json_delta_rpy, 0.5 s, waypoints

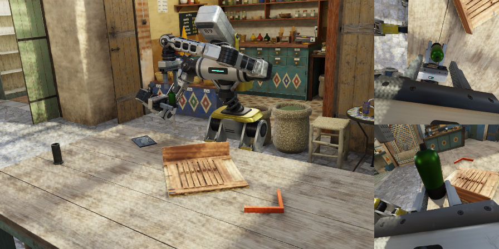R 401 -73 227, 0 99 -17, 100 0 -1, 36. L 400 -82 333, 1 1 -100, 100 -1 1, 59. Base. Camera 1705 1019 677, -75 -59 -30, -60 80 -6

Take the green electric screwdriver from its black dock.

{"right": {"position": {"x": -0.4, "y": -0.2, "z": 0.4}, "rotation": {"roll": 0.1, "pitch": 0.0, "yaw": 0.0}, "grip": 0.00}, "left": {"position": {"x": 0.4, "y": 0.8, "z": -72.7}, "rotation": {"roll": -0.6, "pitch": 1.3, "yaw": 0.5}}}
